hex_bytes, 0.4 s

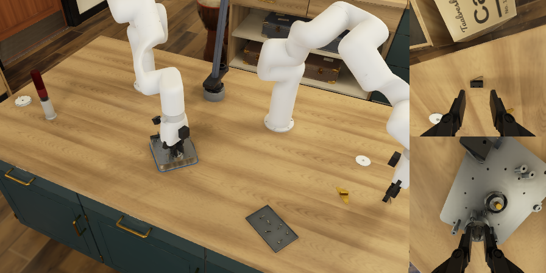R -100 901 921, 1 100 -1, 66 0 75, 20. L 629 903 743, -3 100 2, -66 0 -75, 42. Camera 1739, 0 68 74, 100 0 0

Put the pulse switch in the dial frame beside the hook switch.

7FC7FC72A800800800C67800800800800800800889
